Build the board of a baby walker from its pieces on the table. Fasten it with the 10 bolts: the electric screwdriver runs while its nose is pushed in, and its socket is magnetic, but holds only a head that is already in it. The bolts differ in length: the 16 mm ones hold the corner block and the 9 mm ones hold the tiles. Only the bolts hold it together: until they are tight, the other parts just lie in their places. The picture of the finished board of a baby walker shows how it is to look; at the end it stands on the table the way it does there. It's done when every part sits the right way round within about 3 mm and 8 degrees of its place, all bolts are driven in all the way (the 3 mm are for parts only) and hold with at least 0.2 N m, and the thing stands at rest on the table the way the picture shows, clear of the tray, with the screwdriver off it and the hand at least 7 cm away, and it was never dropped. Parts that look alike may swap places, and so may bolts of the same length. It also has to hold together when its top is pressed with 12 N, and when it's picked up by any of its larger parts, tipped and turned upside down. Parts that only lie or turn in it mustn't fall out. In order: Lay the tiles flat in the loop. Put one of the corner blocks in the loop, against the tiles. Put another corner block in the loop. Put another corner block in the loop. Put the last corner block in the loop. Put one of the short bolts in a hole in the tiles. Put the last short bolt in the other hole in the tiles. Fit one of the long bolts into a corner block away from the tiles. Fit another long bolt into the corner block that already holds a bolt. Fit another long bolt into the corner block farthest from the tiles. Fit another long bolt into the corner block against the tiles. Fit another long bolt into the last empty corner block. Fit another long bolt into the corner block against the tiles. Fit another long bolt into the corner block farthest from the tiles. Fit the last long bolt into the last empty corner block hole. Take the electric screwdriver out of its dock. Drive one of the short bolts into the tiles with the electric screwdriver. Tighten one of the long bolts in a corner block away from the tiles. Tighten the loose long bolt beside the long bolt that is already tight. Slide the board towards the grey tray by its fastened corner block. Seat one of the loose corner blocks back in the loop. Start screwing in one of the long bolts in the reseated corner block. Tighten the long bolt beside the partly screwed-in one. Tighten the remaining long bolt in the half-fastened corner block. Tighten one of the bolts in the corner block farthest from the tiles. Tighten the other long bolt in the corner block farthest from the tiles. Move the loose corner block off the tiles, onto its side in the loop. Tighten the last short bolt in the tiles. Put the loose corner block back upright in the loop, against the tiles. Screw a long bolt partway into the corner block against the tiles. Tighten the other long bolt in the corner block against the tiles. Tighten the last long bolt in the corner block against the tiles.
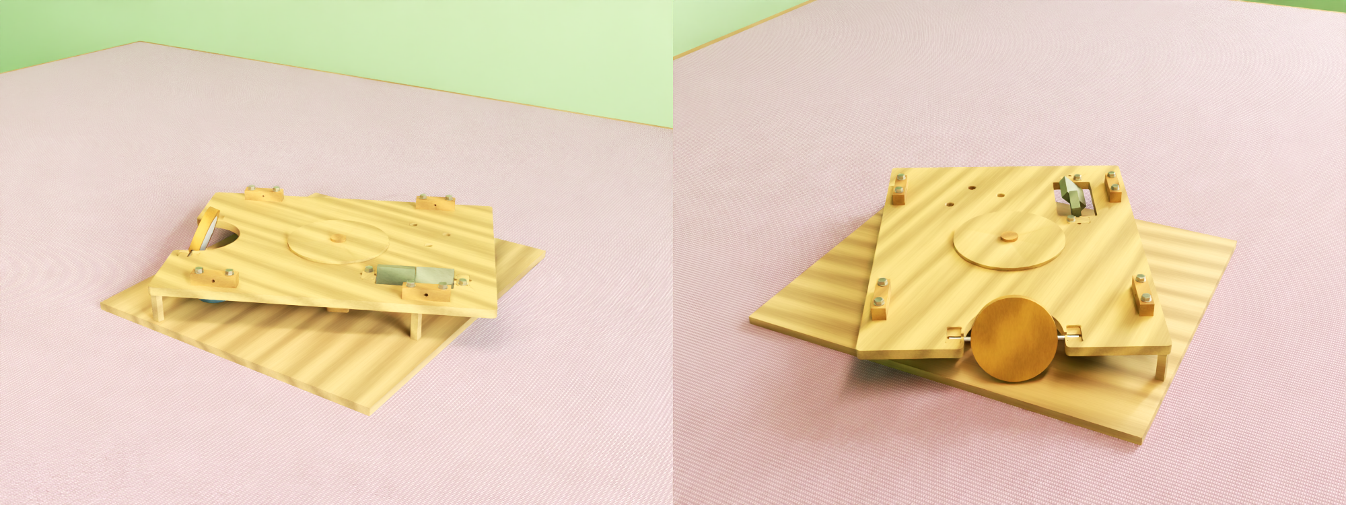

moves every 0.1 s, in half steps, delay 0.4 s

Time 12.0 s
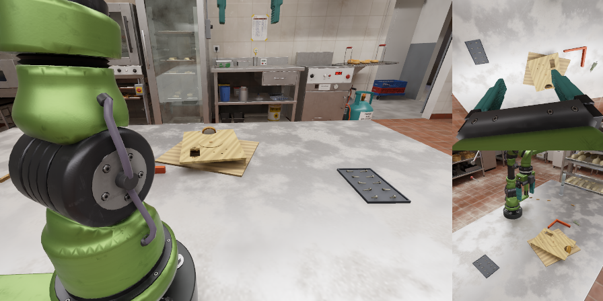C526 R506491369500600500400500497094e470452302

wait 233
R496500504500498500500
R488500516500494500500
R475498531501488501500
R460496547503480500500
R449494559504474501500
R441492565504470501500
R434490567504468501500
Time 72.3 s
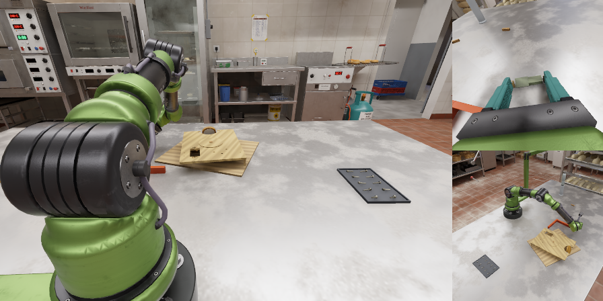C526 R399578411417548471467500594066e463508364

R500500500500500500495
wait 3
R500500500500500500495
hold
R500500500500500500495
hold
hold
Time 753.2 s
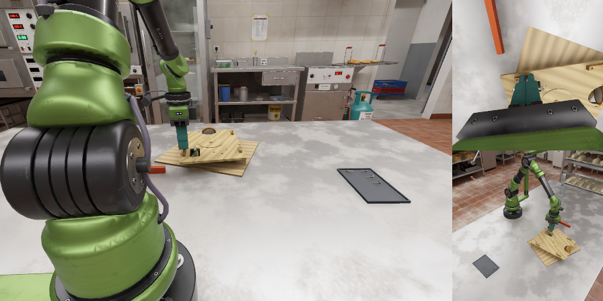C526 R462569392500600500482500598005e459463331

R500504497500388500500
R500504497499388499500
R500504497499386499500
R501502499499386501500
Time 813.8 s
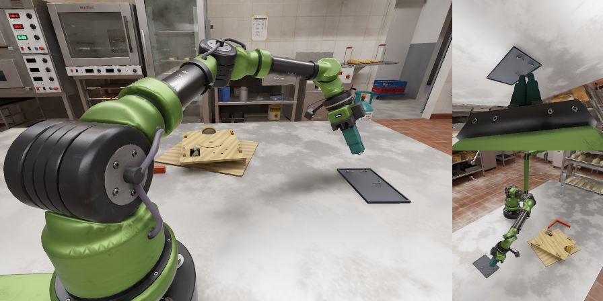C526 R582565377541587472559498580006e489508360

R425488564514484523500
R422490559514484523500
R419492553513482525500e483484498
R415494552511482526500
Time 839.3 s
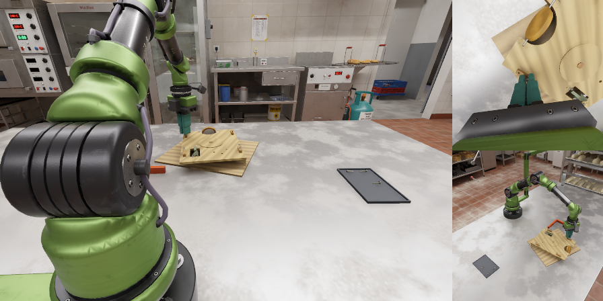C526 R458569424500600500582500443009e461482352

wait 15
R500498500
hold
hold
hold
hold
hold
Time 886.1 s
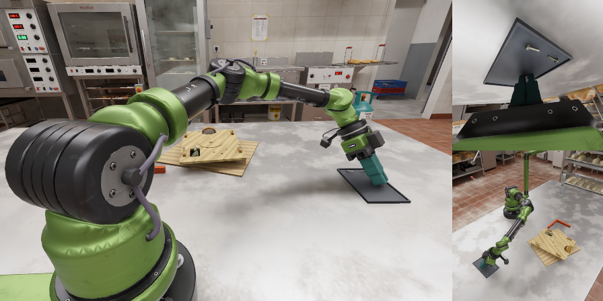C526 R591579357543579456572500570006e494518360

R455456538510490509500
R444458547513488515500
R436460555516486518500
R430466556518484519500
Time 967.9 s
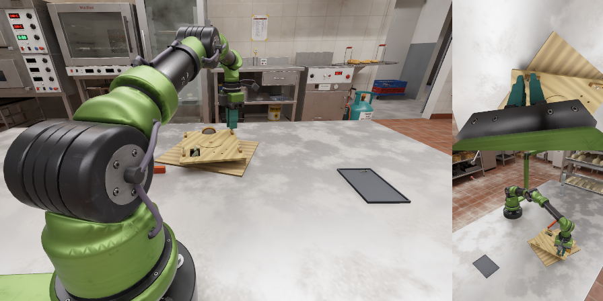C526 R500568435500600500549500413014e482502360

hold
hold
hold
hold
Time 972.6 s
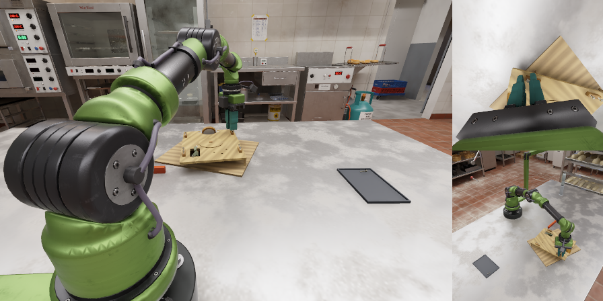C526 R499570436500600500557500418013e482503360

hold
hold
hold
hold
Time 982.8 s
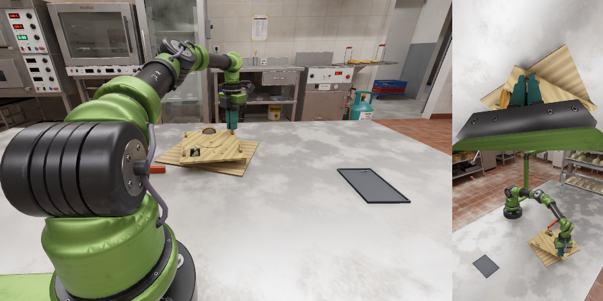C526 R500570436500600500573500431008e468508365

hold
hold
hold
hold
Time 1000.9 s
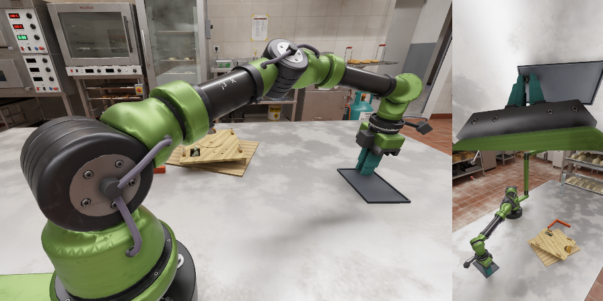C526 R590581373499599514506514401013e517511342

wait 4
R499502501500500500495
hold
hold
R499502501500500500504
R499502501500500500497
R500502500
hold
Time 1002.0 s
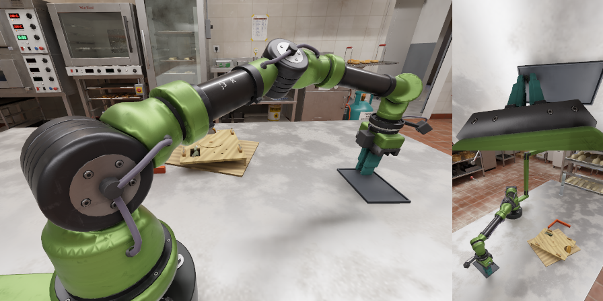C526 R590581373499599514506514401013e517511342

R500502500500500500504
hold
R500502500
R500502500500500500504
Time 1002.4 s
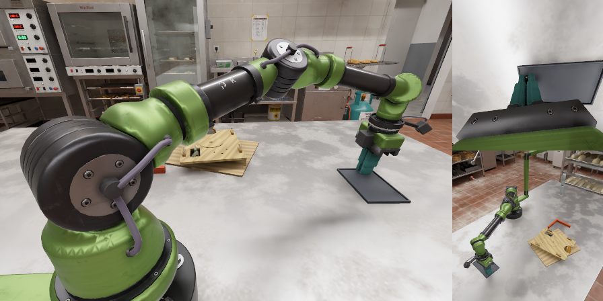C526 R590581373499599514506514401007e517511342

hold
hold
hold
hold
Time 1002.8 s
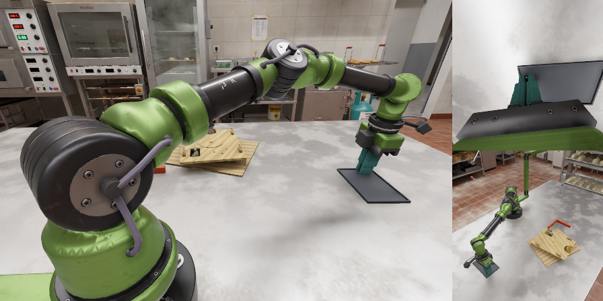C526 R590581373500599514506514401006e517511342

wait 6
R500500500
R500496500
R500490500500496500500
R501484499500490500500
R500484497500482500500
R498488496500476500500
R498494496500470500500
R500498497500464500500
R500500497500462500500
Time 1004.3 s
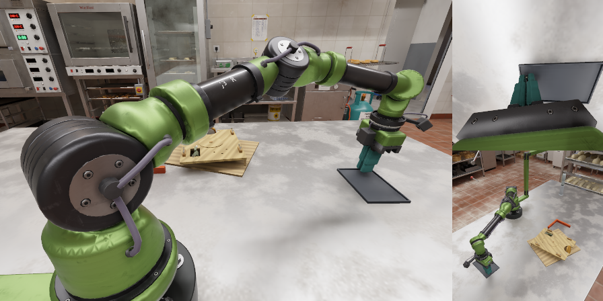C526 R590579373499599514511514402006e517510342

R500502494500462500500
R500500494500464500500
R501500496500464500500
R501500496500462500500
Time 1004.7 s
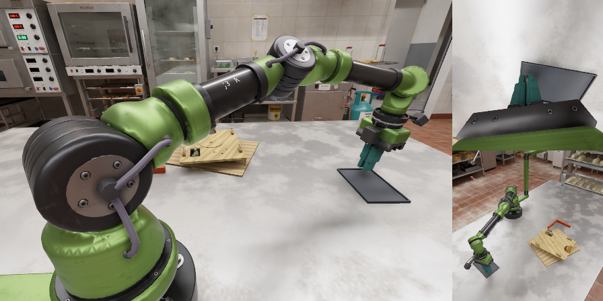C526 R590577373496599513534514407006e519510340

R500500497500462500500
R500500497500462500500
R501500496500464500500
R503500497500464500500
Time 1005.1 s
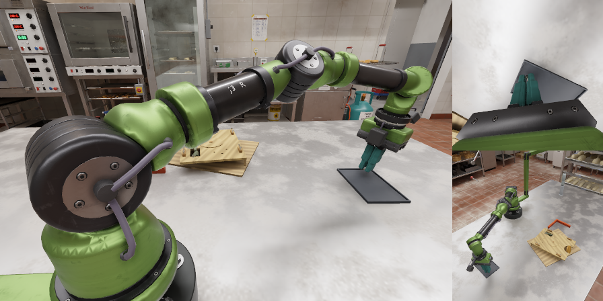C526 R590577372492599511558514420006e522512338

R503500497500462500500
R501500499500462500500e532554462
R499502499499468501500e529554462
R496504496500472500500
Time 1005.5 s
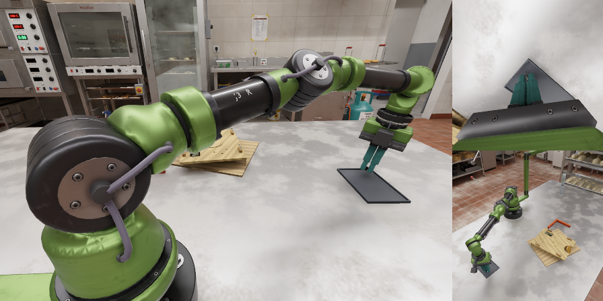C526 R590577371489599509578514439006e525515335

R497502497501480501500
Re503504497
Re503504497
Re503504497
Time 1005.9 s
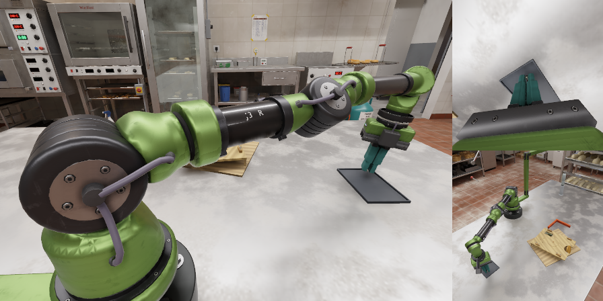C526 R590578371487599505591514461006e530524328

Re503506497
Re503506497
Re503506497
Re504506496
Re504506496
Re504506496
Re504506496
Re504506496
Re504506496
Re504506496
Re504506496
Re504506496
Re504506496
Re504506496
Re504506496
Re504506496
Re504506496
Re504506496
Re504506496
Re504506496
Re504506496
Re504506496
Re504506496
Re504506496
Re504506496
Re504506496
Re504506496
Re504506496
Re504506496
Re504506496
Re504506496
Re504506496
Re504506496
Re504506496
Re504506496
Re504506496
Re504506496
Re504506496
Re504506496
Re504506496
Re504506496
Re504506496
Re504506496
Re504506496
Re504506496
Re504506496
Re504506496
Re504506496
Re504506496
Re504506496
Re504506496
Re504506496
Re504506496
Re504506496
hold
R500498497500496500500e491482513
R498498493500490500500
R492498488500482500500
R489498482499474499500
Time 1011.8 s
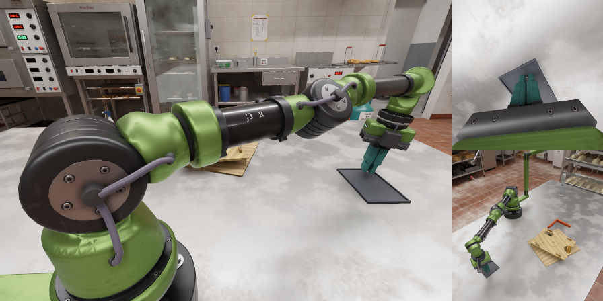C526 R590578370487599505593514467006e530525328

R488498481500468500500
R488498481500464500500
R489500485500464500500
R492500490500462500500
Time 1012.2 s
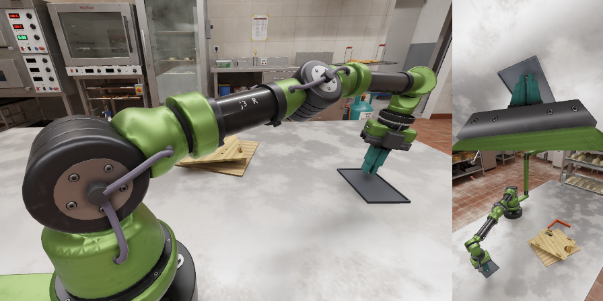C526 R589578368486599504596514476006e527519332

R497500492499462501500
R497500494500464500500
R498500493500464500500
R500500494500462500500
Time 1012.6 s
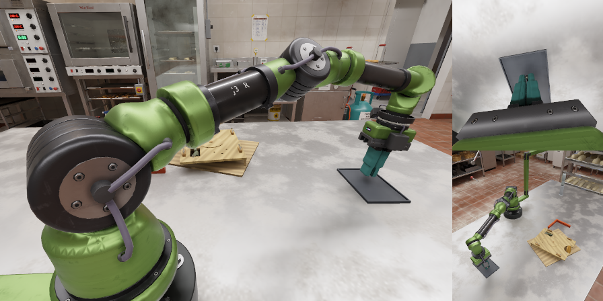C526 R587578364486599500599514501006e523511336

R500500494500464500500
R498502496500464500500
R498500496500462500500
R498500496499462499500
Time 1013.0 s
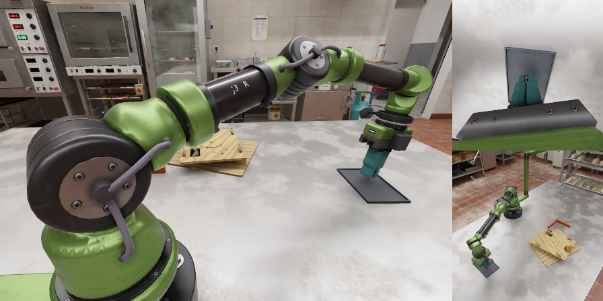C526 R586577363486599496595514529006e523510336

R498500496500464500500
R498500496500464500500
R498502493500466500500
R498502496500468500500
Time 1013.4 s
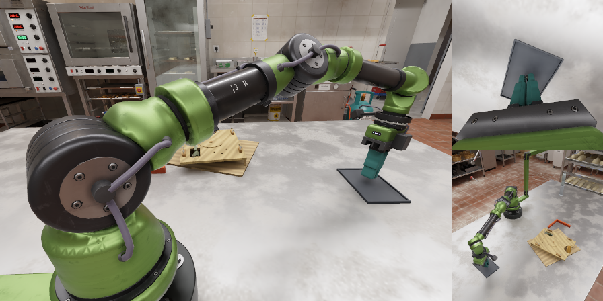C526 R586578362488599493583514554006e522510336

R498504496500472500500
R499506499500480500500
R499508501500490500500
R499506501500496500500
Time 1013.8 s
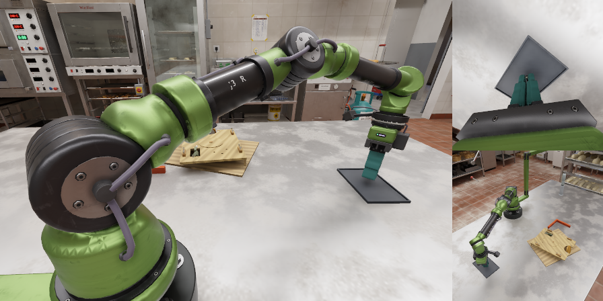C526 R586578361490599490567514573006e521507337

R500504500500498500500
hold
R500500500
hold
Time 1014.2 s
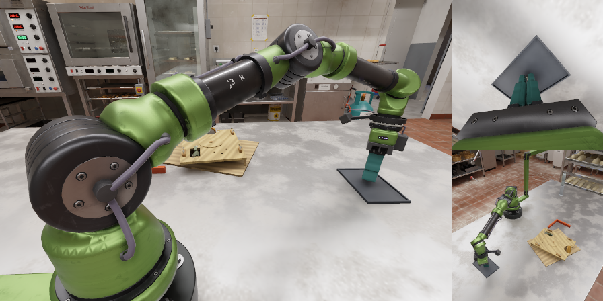C526 R585579361492599489557514581006e520506337

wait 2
R500502500
R500506500
R500510500
R500512500
R500508500
R500500500
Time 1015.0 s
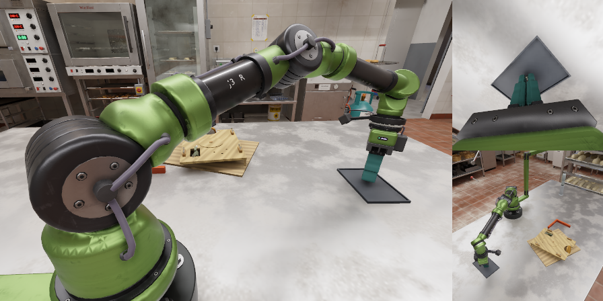C526 R585579361492599489556514581006e520507337

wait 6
R500500500500500500515
R500500500500500500506
hold
hold
R500502500500500500493
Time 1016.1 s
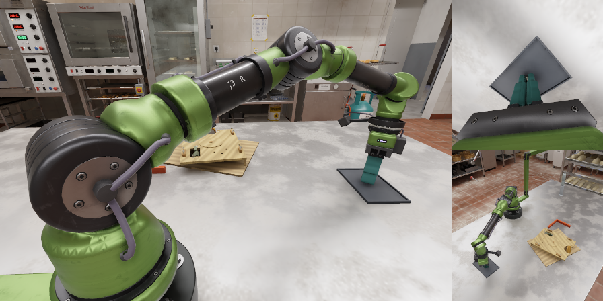C526 R585581361492599489556514581006e520507338

hold
hold
hold
hold
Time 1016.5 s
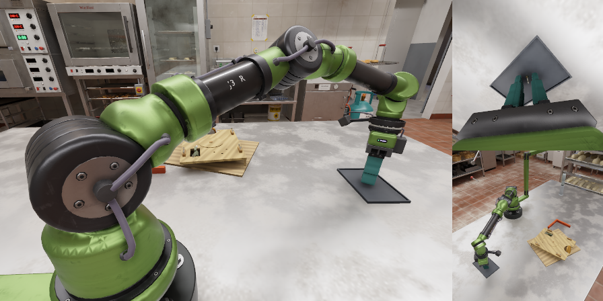C526 R585581361492599489556514581013e520507338

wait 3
R500500500500500500503
R500500500500500500503
R500500500500500500503
R500502500500500500503
R500502500500500500503
R500502500500500500495
hold
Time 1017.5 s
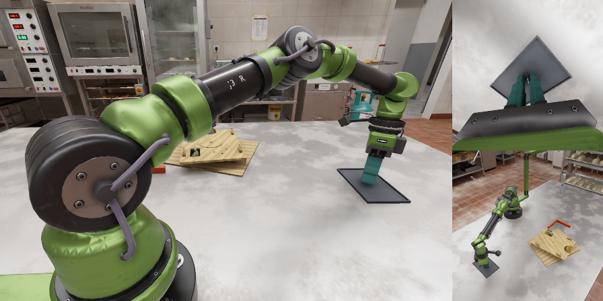C526 R585581361492599489556514581014e520507338

hold
hold
R500500500
hold
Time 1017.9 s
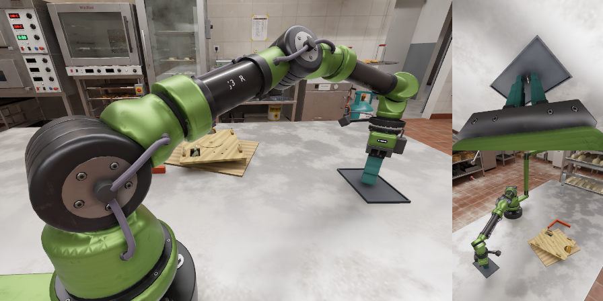C526 R585581361492599489556514581012e520507338

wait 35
R500498500
R500492500
R500482500499500499500
R501470499497498492500
R501462499494498483504
R500460500489498474500
R499466501483498463500
R500478500478498453497
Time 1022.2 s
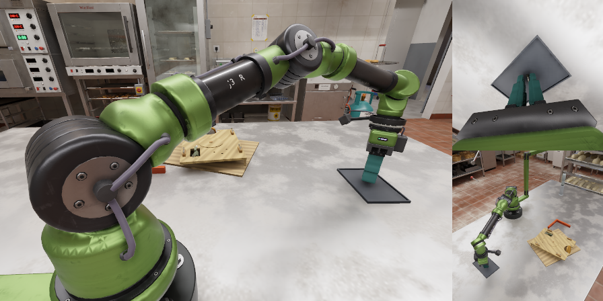C526 R585579361492599488557514581012e520506337

R501490499476498449500
R501496499478498450500
R500498500481496458500
R500498503487498472500
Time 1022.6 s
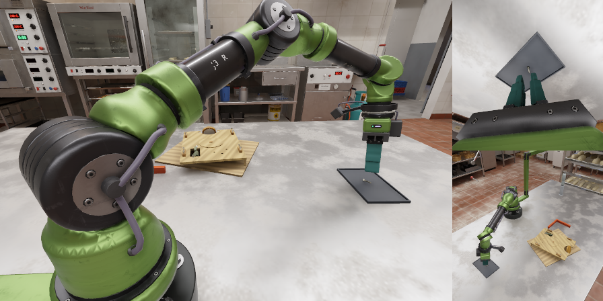C526 R586571361511597481557510581016e510496343

R500498503492498482500
hold
hold
hold
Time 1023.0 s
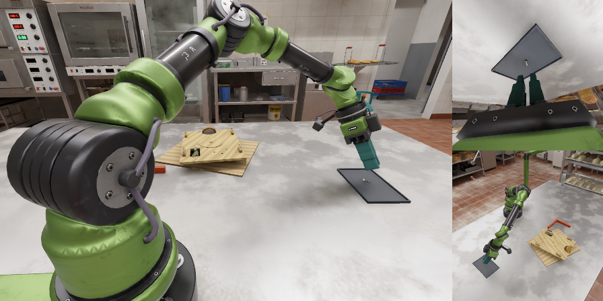C526 R586570360544584467558502582013e493495353

hold
hold
hold
hold
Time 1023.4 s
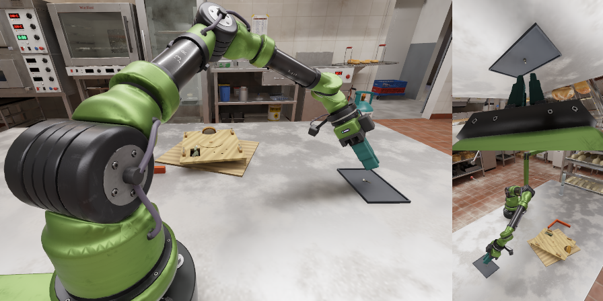C526 R586569361551579465557500582013e489496355

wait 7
R500502500
R500508500500502500500
R500518500
R499526499
R499530499
R500524500500502500500
R500514500
R500506500
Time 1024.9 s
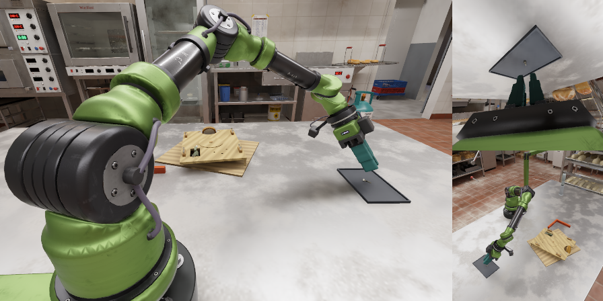C526 R586571361550579464558500581013e489497356

hold
hold
hold
hold
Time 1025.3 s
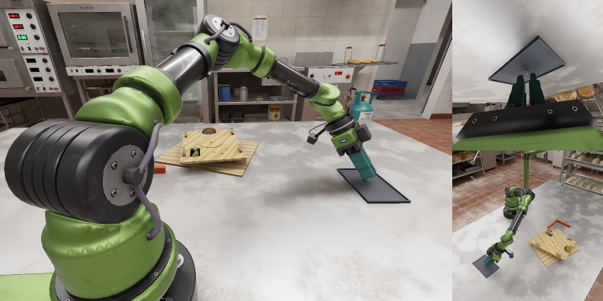C526 R585576361550579464559500581013e490500357

hold
R499502501
R499504501
R500508500
R501510499
R500512497
R499510499
